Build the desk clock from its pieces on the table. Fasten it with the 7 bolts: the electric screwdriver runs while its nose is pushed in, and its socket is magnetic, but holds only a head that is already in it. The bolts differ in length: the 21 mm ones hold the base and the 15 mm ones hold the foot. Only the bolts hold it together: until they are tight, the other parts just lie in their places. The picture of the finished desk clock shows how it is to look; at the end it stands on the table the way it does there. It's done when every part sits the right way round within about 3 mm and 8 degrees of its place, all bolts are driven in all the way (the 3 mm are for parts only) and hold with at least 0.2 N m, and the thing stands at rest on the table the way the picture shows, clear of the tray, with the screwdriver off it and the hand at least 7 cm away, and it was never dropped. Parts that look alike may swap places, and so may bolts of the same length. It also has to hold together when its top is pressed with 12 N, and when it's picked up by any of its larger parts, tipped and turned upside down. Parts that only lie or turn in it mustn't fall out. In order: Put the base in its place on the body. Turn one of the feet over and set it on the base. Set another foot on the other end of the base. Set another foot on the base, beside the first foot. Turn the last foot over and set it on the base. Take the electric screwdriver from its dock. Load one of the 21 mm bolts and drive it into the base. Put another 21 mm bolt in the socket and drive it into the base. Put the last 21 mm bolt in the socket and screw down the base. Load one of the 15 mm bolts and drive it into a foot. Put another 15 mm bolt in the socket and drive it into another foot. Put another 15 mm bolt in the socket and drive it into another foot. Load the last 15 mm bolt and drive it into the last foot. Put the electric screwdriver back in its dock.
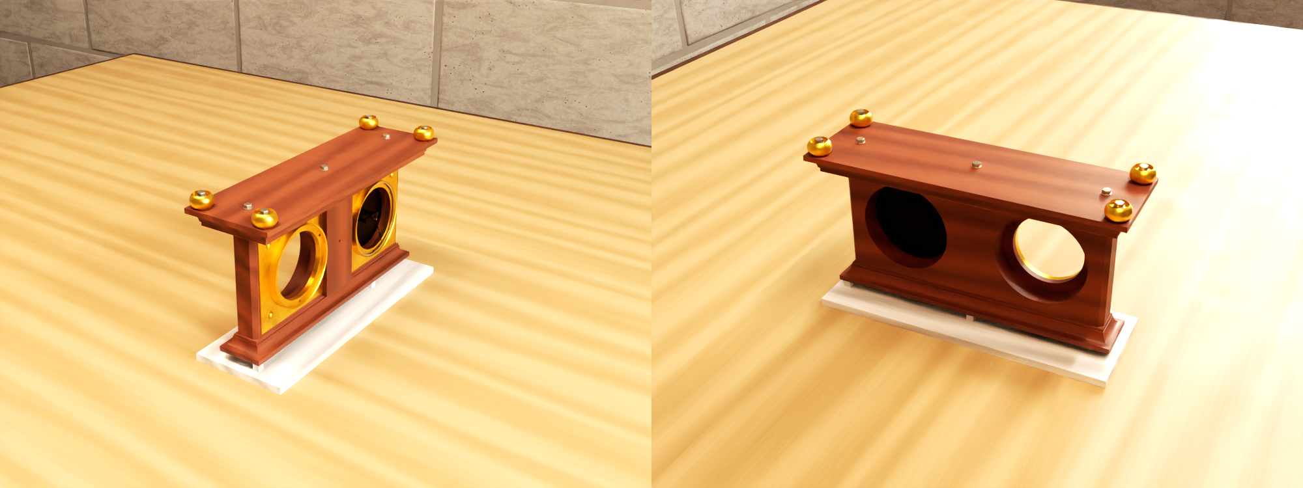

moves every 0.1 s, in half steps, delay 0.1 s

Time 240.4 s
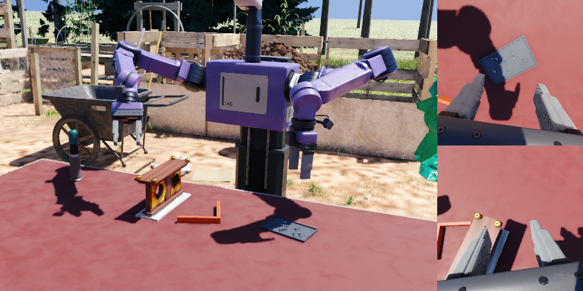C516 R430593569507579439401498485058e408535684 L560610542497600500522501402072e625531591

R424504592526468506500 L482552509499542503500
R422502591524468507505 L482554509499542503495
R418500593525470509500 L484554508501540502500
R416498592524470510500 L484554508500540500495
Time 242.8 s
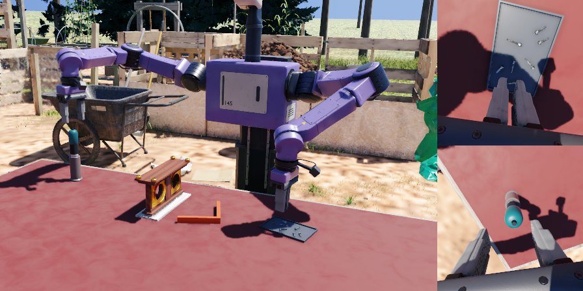C516 R367593639499600499443498418060e406539712 L549640548495600504443500418012e617542581

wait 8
R500502500
R499508498
R498516496
R499530494
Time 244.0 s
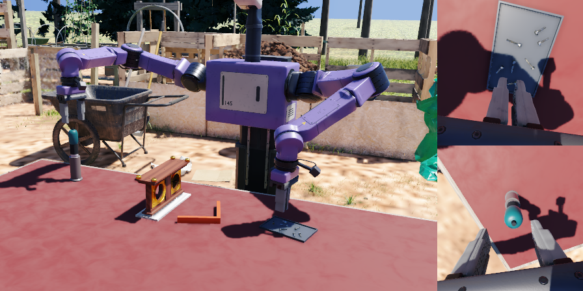C516 R367594639499600499443498418060e406539712 L550640548495600504443500418012e617542581

R498544492
R499560494
R498570496
R500572500
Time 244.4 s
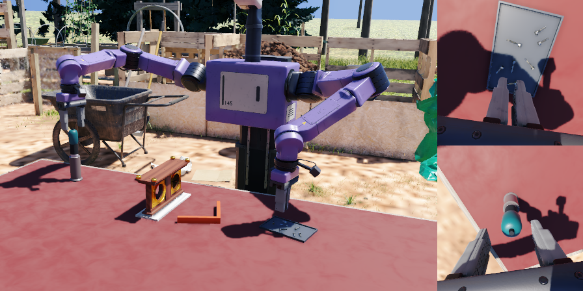C516 R367601637499600499443499418060e405540710 L550640548495600504443500418012e617542581

R501568502
R501556502
R500542500
R500528500
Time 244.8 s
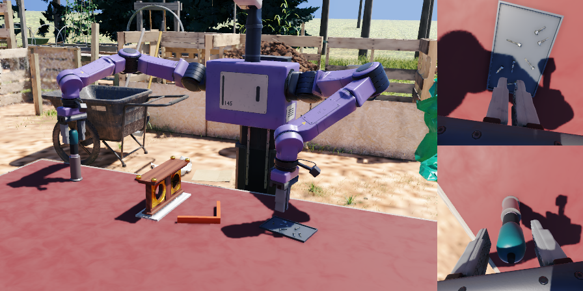C516 R367614638499600499443499418060e404544709 L550640548495600504443500418012e617542581

R500518500
hold
R500504500
hold
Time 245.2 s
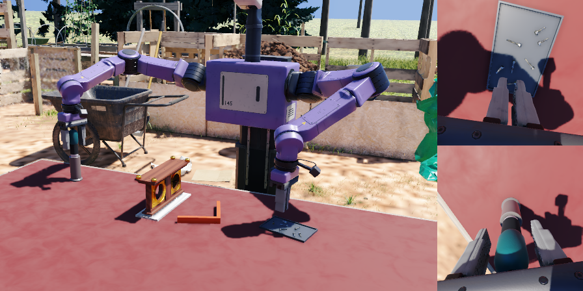C516 R367618638499600499443498418060e404545709 L550640548495600504443500418012e617542581

hold
hold
hold
R500500500
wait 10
R500500500500500500460
R500500500500500500460
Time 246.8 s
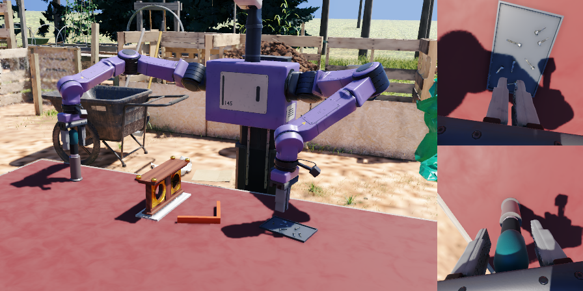C516 R367618637499600499443498418060e404545709 L550640548495600504443500418012e617542581

R500500500500500500460
R500500500500500500490
R501500502500500500490
R500500500500500500490
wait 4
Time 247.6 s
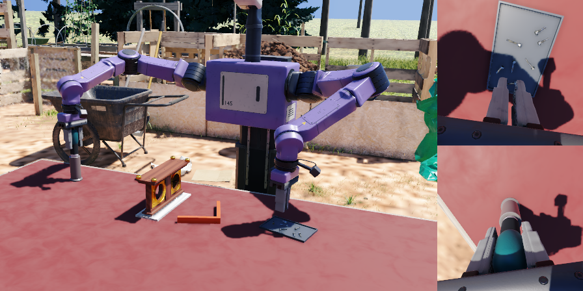C516 R367618637499600499443498418035e404545709 L550640548495600504443500418012e617542581

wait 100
L500502500
L500510500
L502522499500502500500e498516496
L503536496500504500500
L503544494500506500500
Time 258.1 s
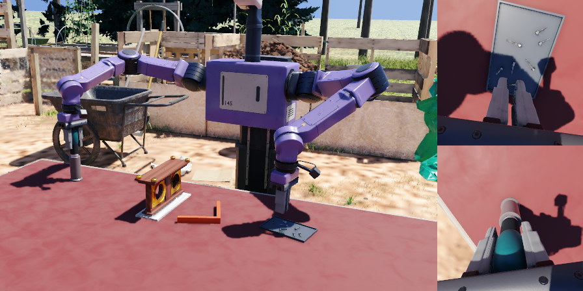C516 R367618637499600499443498418035e404545709 L550642548495600504442501418012e616543581

L503540494
L503530496
L501520497
L500514500
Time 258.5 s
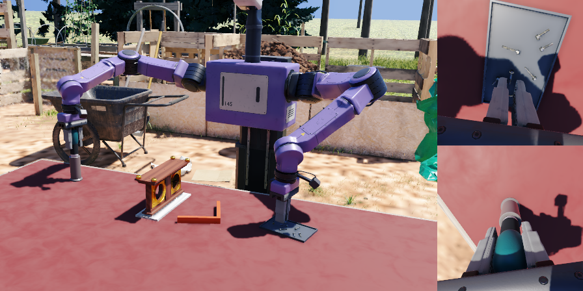C516 R367618637499600499443498418035e404545709 L550649547496600504440501420012e614546579

L500510500
L500506500
hold
hold
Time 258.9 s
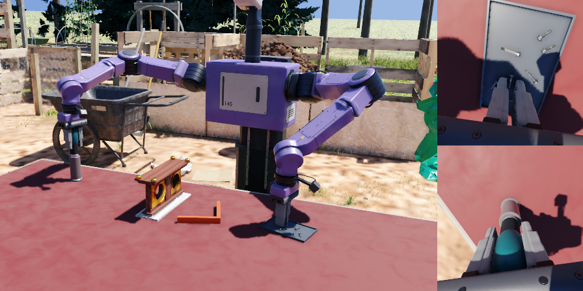C516 R367618637499600499443498418035e404545709 L550651546495600504440501420012e613547579

L500500500500500500495
hold
hold
L502500499
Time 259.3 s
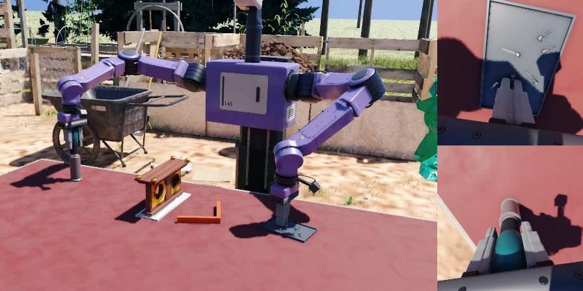C516 R367618637498600499443498418035e404545709 L550652546495600504440501420004e613547579

L504500495
L506502494
L506504494
L505504497
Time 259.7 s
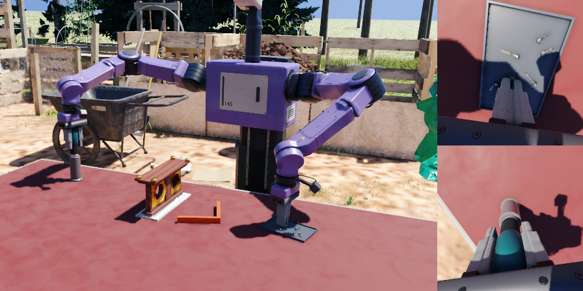C516 R367618637499600499443498418035e404545709 L551652546495600504440501420004e614547579

L504504498
hold
L500502500
hold
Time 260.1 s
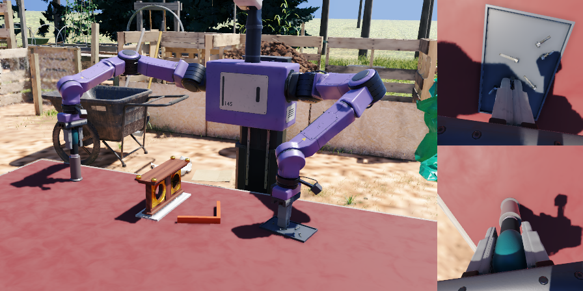C516 R367618637498600499443498418035e404545709 L551652545495600504440501420004e614548579

hold
hold
hold
hold
hold
hold
hold
hold
hold
hold
hold
hold
hold
hold
L500502500
L500504500
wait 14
L500504500501500502497
hold
hold
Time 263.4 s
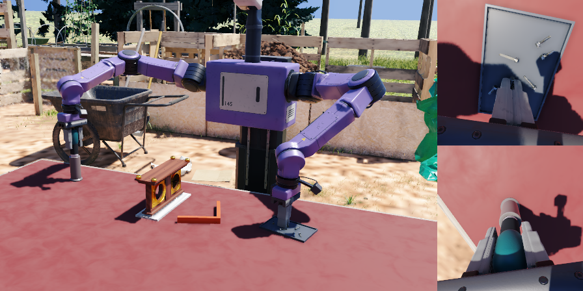C516 R367618637498600498443498418035e404545709 L551652545495600504440500420002e614548579

hold
hold
L501504502500500500507
hold
hold
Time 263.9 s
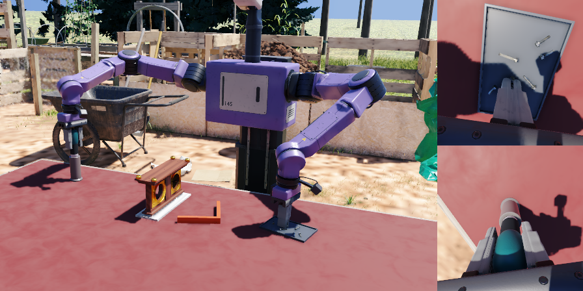C516 R367618637499600498443498418035e404545709 L551652545495600504440500420002e614548579

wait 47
R501492502 L501498502
R501484502 L501490502
R501466502 L497476504500506500500
R500446500 L494466506499512498500
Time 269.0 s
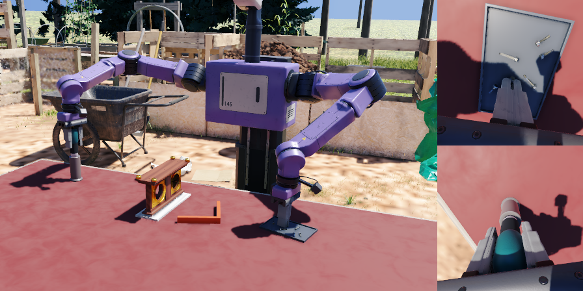C516 R367617637499600499443498418035e404545709 L551652545495600504440500420002e614547579

R499428498 L486460508499520498500
R501416497 L478462510499526498500e497488499
R501414497 L472464511496534497500
R502414499 L470468512495540496500
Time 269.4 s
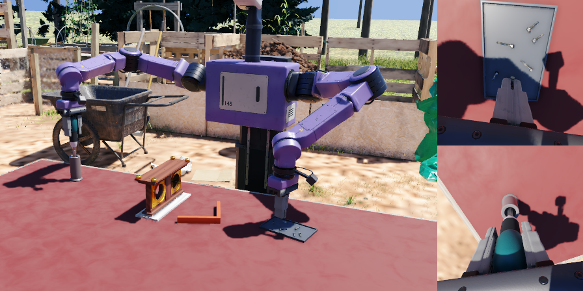C516 R366604637499600499443498418035e405542710 L548644547497600504430500429002e614545579

R512422493 L466472513494542497500
R525428487 L465472514493542495500
R547440473 L462472513490540494500
R565450461500502500500 L460472514487540493500
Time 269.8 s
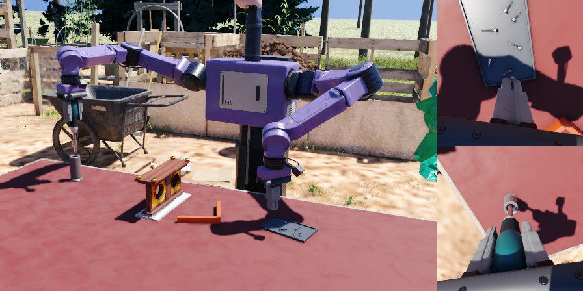C516 R369590636498600499443498418035e406536710 L541639549500600500414500449002e611542578

R583460451 L460474514484538495500e475486495
R594466448 L462476513481536494500
R602472448 L462478513479534495500
R605476446 L462480513477534494500
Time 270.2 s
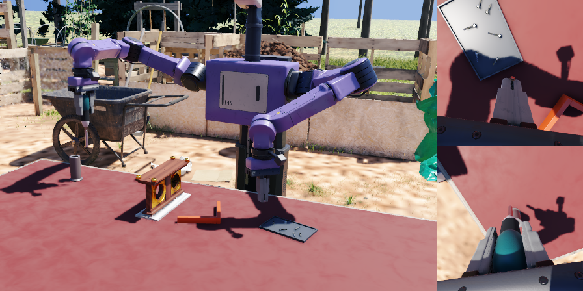C516 R384583627498600499442498418035e407532707 L534634552503599489404500472002e606539578

R602480446 L459482513473532496500
R601480444 L458482511470530495500
R600480445 L458482511470528498500e465484498
R600482445 L458480511468526499500
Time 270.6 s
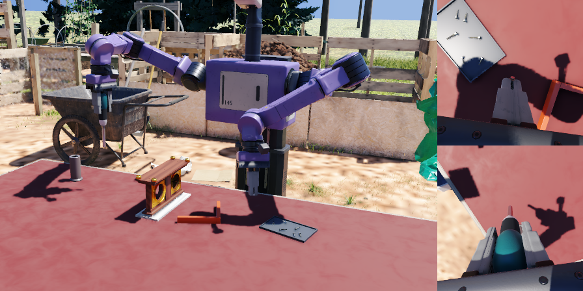C516 R403580617498600499442498418035e409527701 L526631554502596472400500491002e599535577

R601486444499502498500 L460480510464524501500
R603490443 L461480507462522500500
R602490441 L463480506462520502500e455488501
R603490443 L461480507461516503500
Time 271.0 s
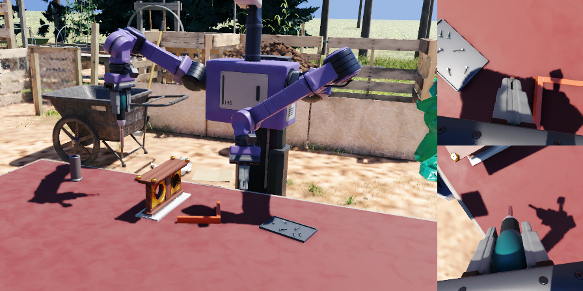C516 R421577607499600499442498419035e412522691 L518627555497587451400500507002e592532577

R601488444 L463482506460514505500
R602490446 L464484508460514505500e440500502
R602490446 L464484508460512505500
R603490443497502499500 L464484508458510506500
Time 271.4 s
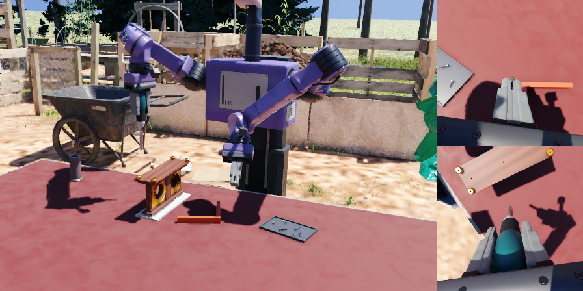C516 R440576596499600499442499419035e417518679 L511623556489572432401500516002e582530577

R603490443 L463486506459510508500
R601492444 L463486506459508508500e430520508
R601496444 L465488507459506508500
R604500445 L468488508457504509500
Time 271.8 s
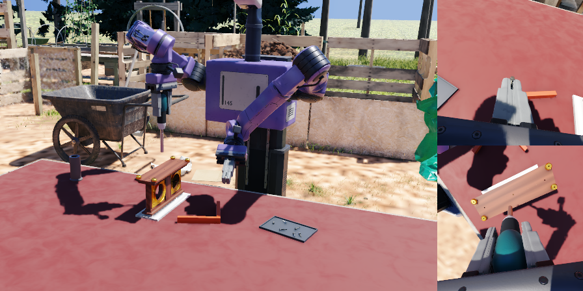C516 R458574586499600499441498419035e426516666 L504620557482552416402501521002e570531579

R603502443 L471488509458504511500
R601502442500502500500 L472488511458504511500e434540512
R601502439 L475488509462504509500
R606504439 L478490510465502507500
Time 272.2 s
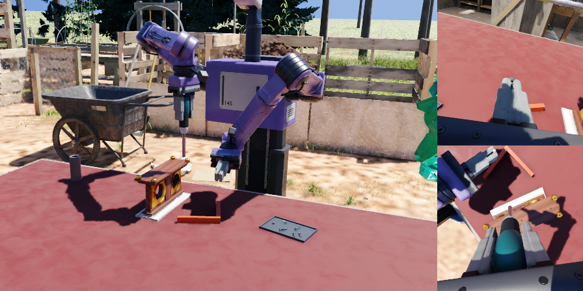C516 R477575576498600499440499420035e438517652 L499617559477527406403500523002e556537581

R599506443497500499500 L484492508474502507500
R585506450 L489494508484502504500
R560504464 L494496506492502502500
R539502475 L496498502
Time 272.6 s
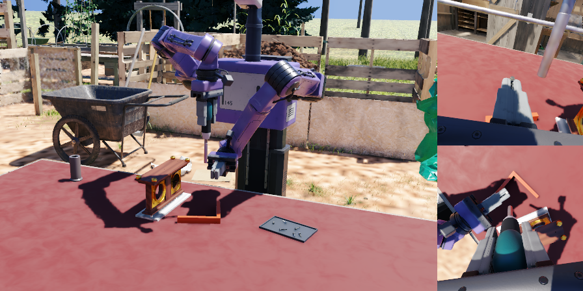C516 R494576566498600499440498420035e453520641 L496615560475512404403500525002e549543583

R519500485
hold
hold
hold
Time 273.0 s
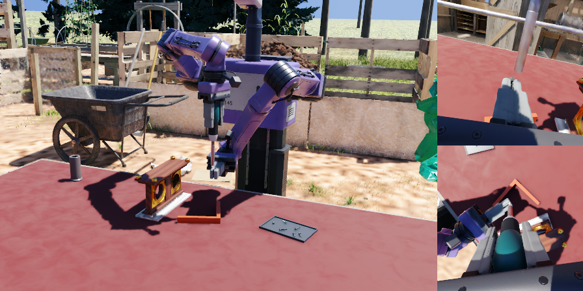C516 R498577564499600499440498420035e459522638 L496615560475511404403500525002e549543583

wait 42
R503500501
R504502498
R507504496
R507506496
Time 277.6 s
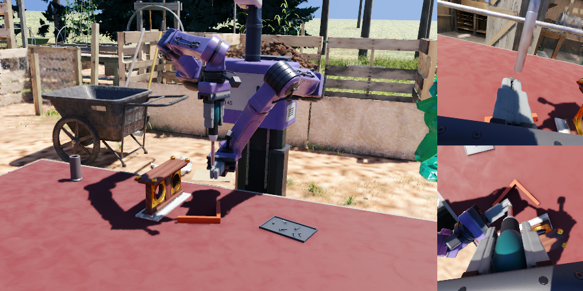C516 R498577563499600498440498420035e459522638 L496615560475511404403500525002e549543583

R505508497
R502510499
R501510502
R501510502
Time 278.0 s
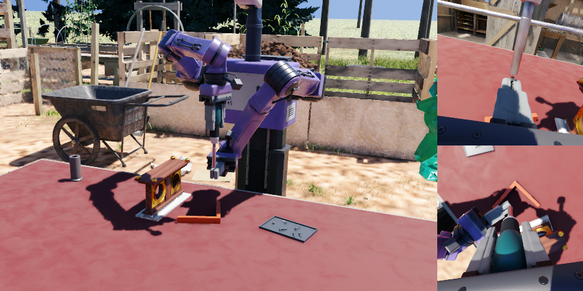C516 R499579563499600498440498420035e459523637 L496615560475511404403500525002e549543583

R501508502
R500506500
R501508502
R501508502
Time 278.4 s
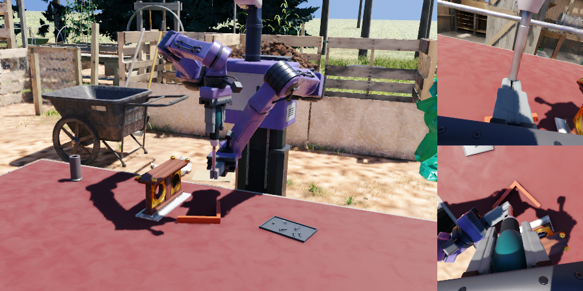C516 R499581563499600498440498420035e459524637 L496615560475511404403500525002e549543583

R501510502
hold
R500508500
R500504500
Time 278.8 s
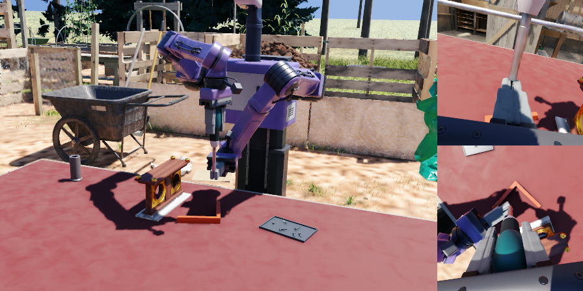C516 R499581563499600498440498420035e459524637 L496616560475512404403500525002e549543583

R500500500
R501498502
R501496502
R501496502
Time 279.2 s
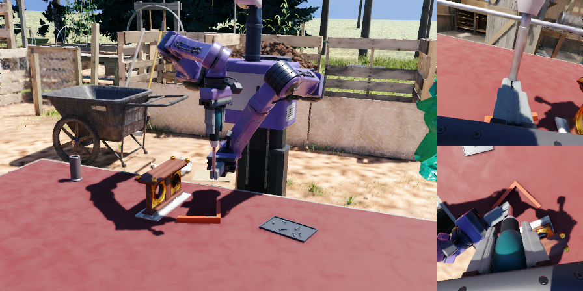C516 R499581563499600498440498420035e459524637 L496616560475512404403500525002e549543583

hold
hold
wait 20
L500498500500500500514
R500498500 L500498500500500500509
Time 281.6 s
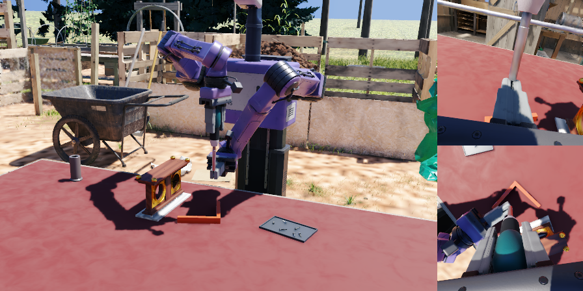C516 R499581563499600498440498420035e459524637 L496615560475511404403500525002e549543583

R500496500
L501500502
hold
hold
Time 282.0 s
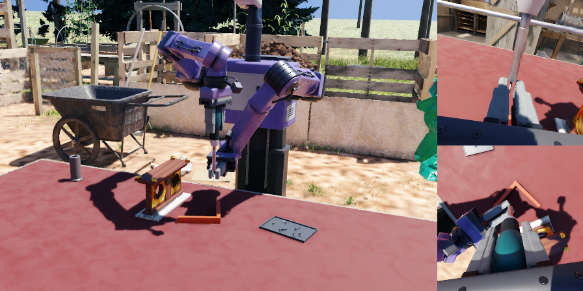C516 R499581563499600498440498420035e459524637 L496615560475511404403500525011e549543583

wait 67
R501494502 L502500504
R501488502 L505500509
R496480505 L509500513504500498500
R488472507 L514502518510500497500
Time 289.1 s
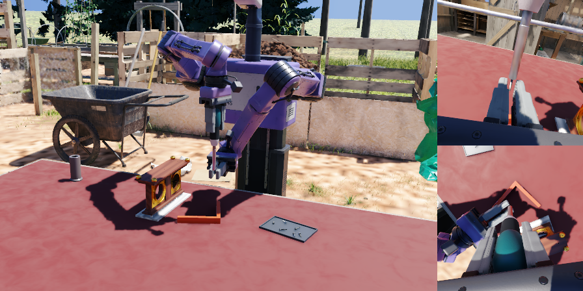C516 R499580563499600498440498420035e459524637 L496615561475511404403501525011e549543583

R472468515 L521506514518500495500e527486490
R453468523 L527512508528500492500
R433476531 L531514499534500491500
R415488541 L533516494540500490500
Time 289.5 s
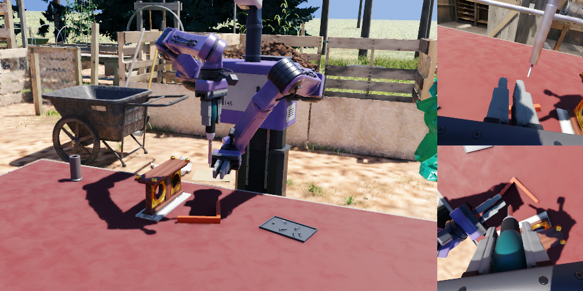C516 R495575565499600498440498420035e456521640 L500617563476522405403501525011e553541582

R403498547 L534518491542502489500e578462481
R397502550 L536518490544502488500
R399502549 L539518488544502488500
R405504546 L542518489544504488500
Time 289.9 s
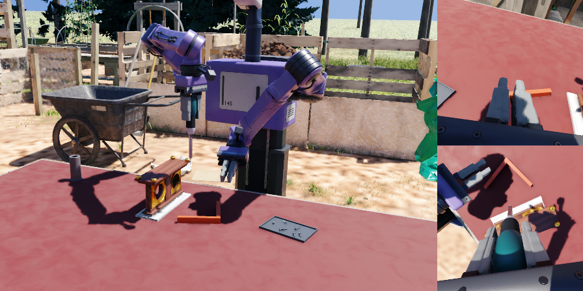C516 R478574573499600498440498420035e441518649 L506621561477546414403501526011e566533579

R413506542 L543518491544504488500e597476496
R429508533 L544518490543506486500
R451510524 L546518489543506486500
R474512514 L548518488543506486500
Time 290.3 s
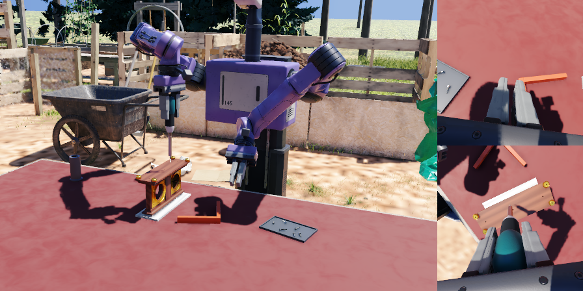C516 R462575580499600498440498420035e430518658 L513625560480569431404501529011e583529578

R488512507 L550518487543508486500e584494512
R495510503 L554520487543510486500
R500506500 L556520486542510485500
R502502499 L560520484540512486500
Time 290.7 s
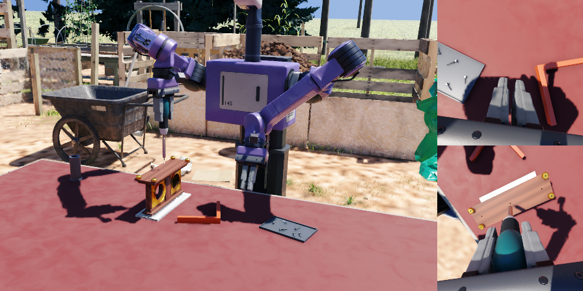C516 R458578582499600498440498420035e428519660 L522629558484587453406501534011e598527580

L561518483539514484500e555514509
R500500500 L565520481537518485500
L569520477536520483500
L576520473534524482500
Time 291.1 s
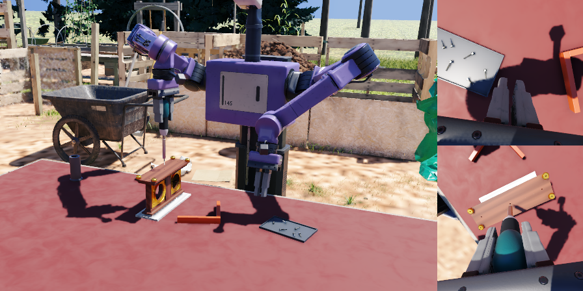C516 R458578582499600498440498420035e428519660 L533633555490597477409500541011e609529582

L582520470529528482500
L587522467526532484500e539536504
L586524466519534485500
L582522467514534488500
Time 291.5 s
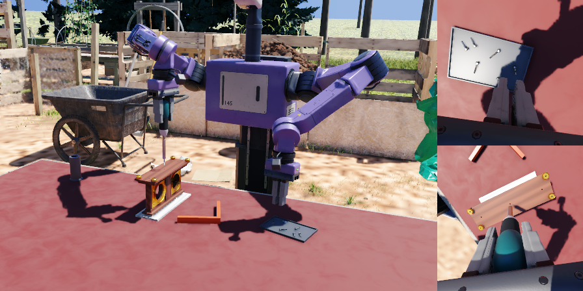C516 R458578582499600498440498420035e428519660 L548637551498600497417500556011e616534583

L568518475509528491500
L550510483506520494500
L528506489503514496500
L513502495
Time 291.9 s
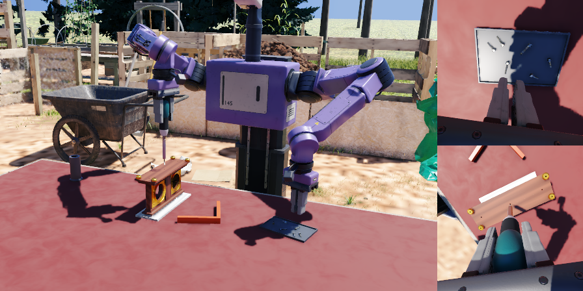C516 R459578582499600498440498420035e428519660 L561640546504600504429500570011e621539584

hold
hold
hold
hold
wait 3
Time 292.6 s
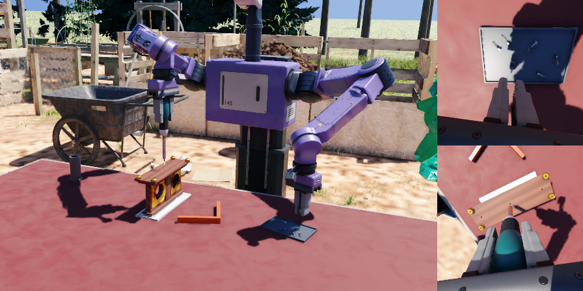C516 R458578582499600498440498420035e428519660 L563641545505600504431500572011e621539584

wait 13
R500500500
R498504501
R498508501
R498510501
R499510503
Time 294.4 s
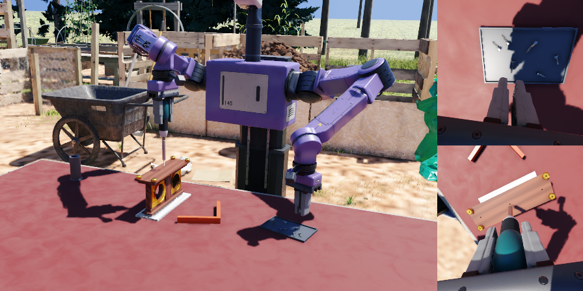C516 R458580582499600498440498420035e427519660 L563641545505600504431500572011e621539584

R501510502
R501508502
R500506500
R498506501
